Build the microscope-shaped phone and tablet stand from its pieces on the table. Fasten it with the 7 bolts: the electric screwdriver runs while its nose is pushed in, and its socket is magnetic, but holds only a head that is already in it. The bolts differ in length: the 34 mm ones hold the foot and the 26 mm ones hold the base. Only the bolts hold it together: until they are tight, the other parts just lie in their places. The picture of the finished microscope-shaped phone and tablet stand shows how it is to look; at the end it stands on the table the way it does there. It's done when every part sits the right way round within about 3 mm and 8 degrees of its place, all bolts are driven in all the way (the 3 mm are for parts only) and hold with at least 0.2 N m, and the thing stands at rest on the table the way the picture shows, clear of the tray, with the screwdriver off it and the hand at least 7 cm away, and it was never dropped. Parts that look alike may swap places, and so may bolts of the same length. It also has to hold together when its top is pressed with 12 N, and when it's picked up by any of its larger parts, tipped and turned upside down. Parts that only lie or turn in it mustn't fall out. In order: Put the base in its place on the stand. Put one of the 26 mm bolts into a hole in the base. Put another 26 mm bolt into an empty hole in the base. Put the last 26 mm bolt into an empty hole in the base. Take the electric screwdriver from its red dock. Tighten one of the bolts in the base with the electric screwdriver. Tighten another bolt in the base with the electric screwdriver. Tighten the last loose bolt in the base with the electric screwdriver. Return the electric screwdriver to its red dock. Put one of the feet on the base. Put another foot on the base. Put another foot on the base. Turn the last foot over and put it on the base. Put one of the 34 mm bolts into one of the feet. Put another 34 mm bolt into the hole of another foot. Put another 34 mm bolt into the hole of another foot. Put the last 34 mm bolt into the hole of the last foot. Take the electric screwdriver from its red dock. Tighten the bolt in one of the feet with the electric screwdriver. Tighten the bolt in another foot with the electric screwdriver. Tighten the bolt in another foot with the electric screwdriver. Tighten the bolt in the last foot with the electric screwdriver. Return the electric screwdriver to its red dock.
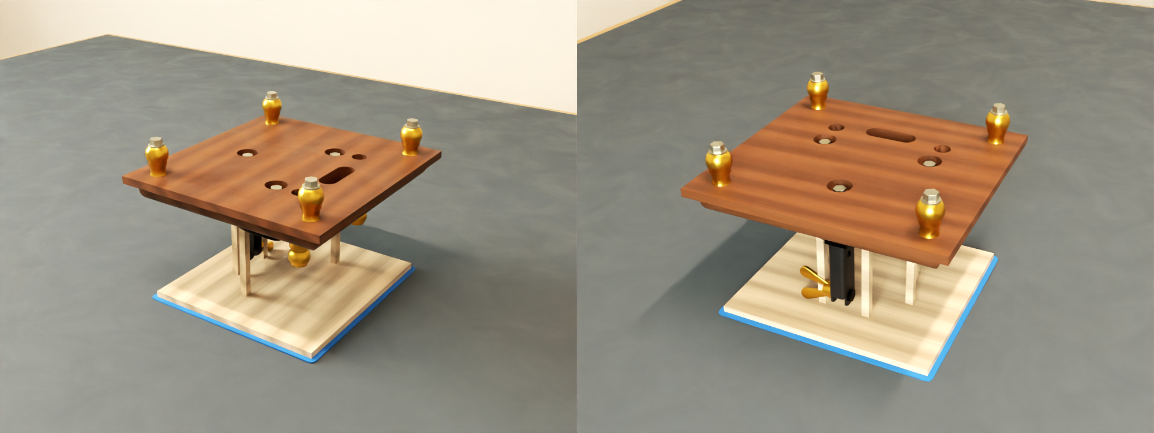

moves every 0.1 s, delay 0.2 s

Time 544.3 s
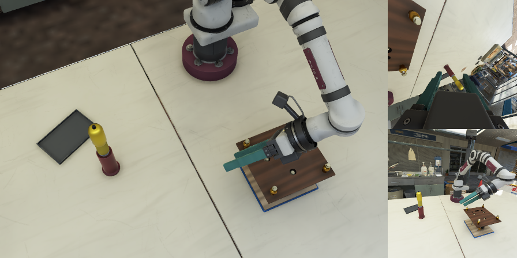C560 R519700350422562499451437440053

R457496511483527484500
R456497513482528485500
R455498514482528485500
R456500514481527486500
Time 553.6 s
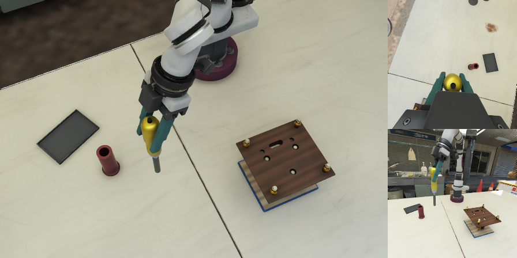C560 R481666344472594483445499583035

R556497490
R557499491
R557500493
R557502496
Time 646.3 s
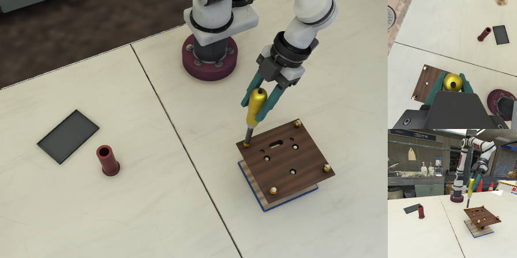C560 R530680369470594481444499583035

R467475487500506501500
R456481483500508501500
R451486482499509501500
R449491484499509501500
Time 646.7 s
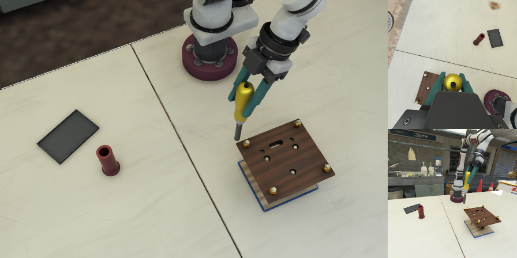C560 R520670366471594483449499586035

R449496487499509501500
R448500491499509501500
R446502495500509502500
R445503498500509502500
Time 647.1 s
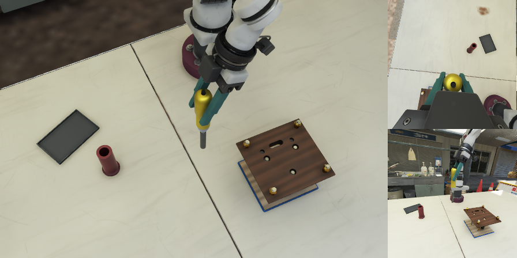C560 R499667360469594487460500592035

R445504500500510501500
R446506503500510501500
R448507506500509501500
R450509509500509501500
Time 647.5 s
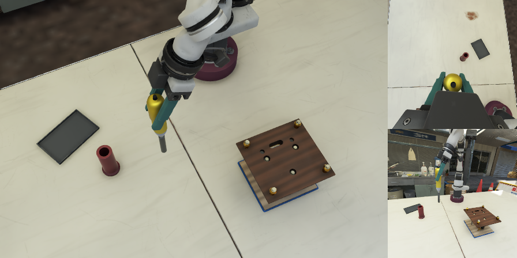C560 R476669359467594491473500596035

R452510511500509501500
R453512513500509501500
R455514515500508501500
R462519514500507501500
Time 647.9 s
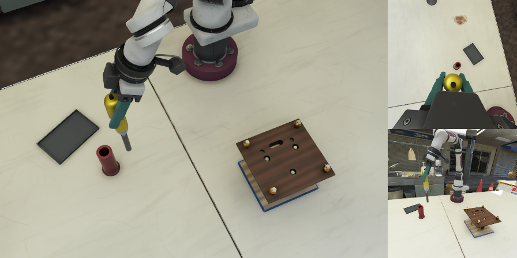C560 R456673363466594495485499599035

R473522511
R484522506500502501500
R493519502
R498512501
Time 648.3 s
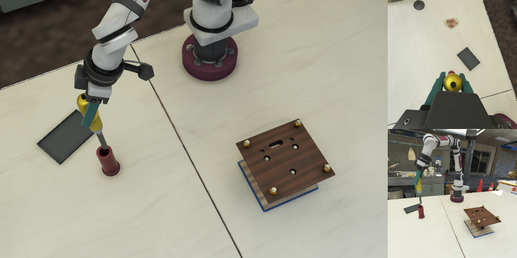C560 R442681368465594498493500600035

hold
hold
hold
hold
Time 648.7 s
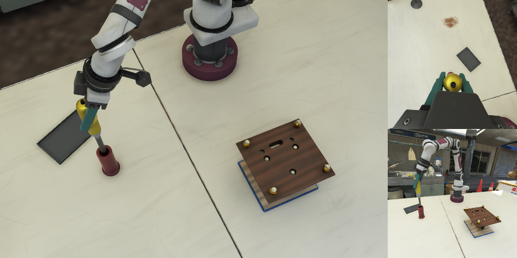C560 R441685368465594498493500600035

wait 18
R500501500
R500504500
R500508500
R500511500
R500514500
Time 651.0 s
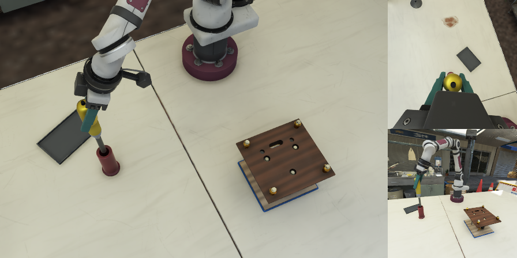C560 R441687368465594498493499600035

R501517501
R501519501
R501522501
R500524500
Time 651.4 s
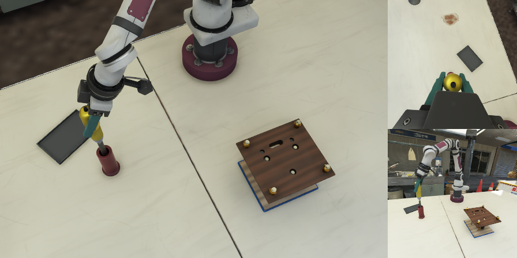C560 R441693369465594498493500600035

R500524500
R500521500
R500519500
R500516500
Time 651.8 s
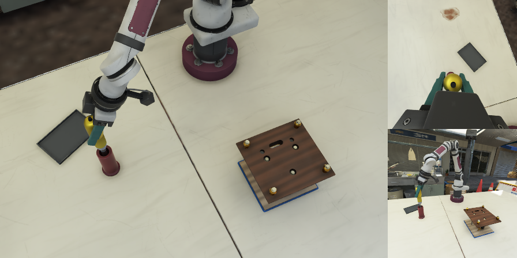C560 R441703369465594498493499600035

R500512500
R500507500
R500504500
R500502499
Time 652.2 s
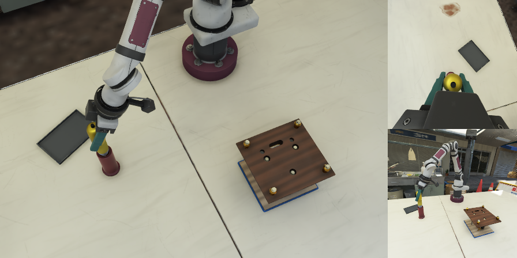C560 R441709369465594498493500600035

R500501499
R500501499500500500518
hold
hold
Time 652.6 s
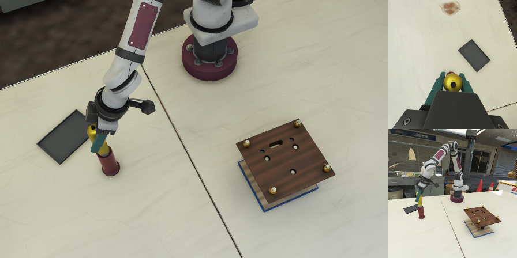C560 R441711368465594498493499600035

hold
hold
hold
hold
hold
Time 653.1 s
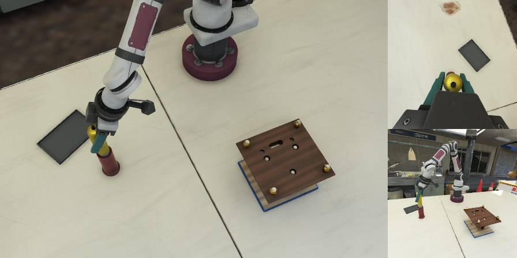C560 R441711368465594499493499600045

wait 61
R501499500
R506496501
R513492501
R520487502
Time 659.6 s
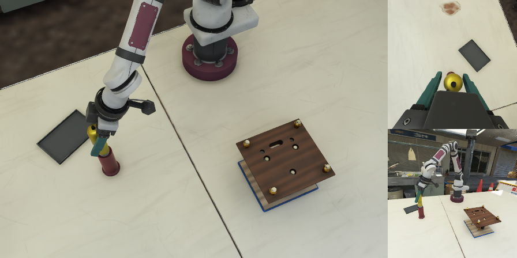C560 R441710368465594498493499600053

R525483503
R526482503
R525484502
R520487502
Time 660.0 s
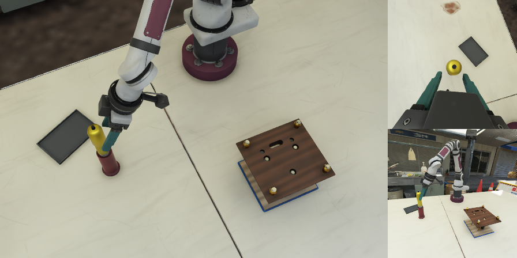C560 R450705369465593498493500600053

R515490502
hold
R503499501
hold
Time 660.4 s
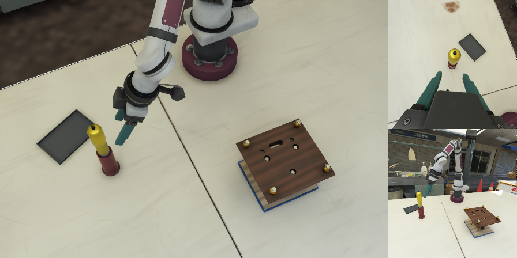C560 R457699370465593498493500600053

R500500500
hold
hold
hold
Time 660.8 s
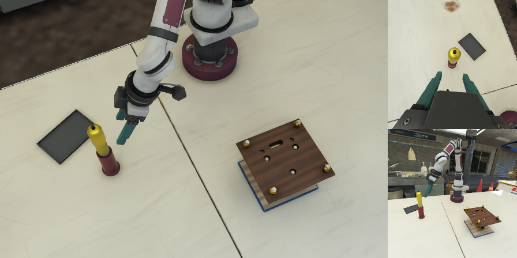C560 R457699370465594498493499600053

hold
hold
hold
hold
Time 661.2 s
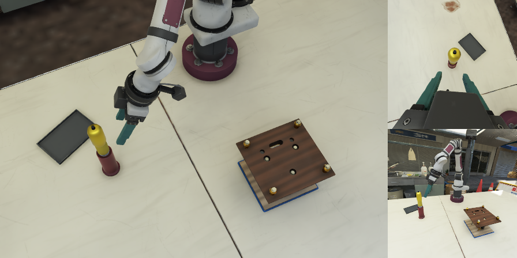C560 R457699370465594498493499600053

hold
hold
hold
hold
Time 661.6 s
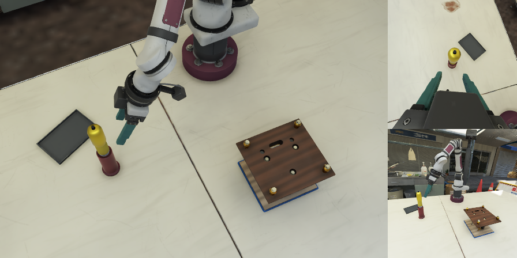C560 R457699370465594498493499600053

done
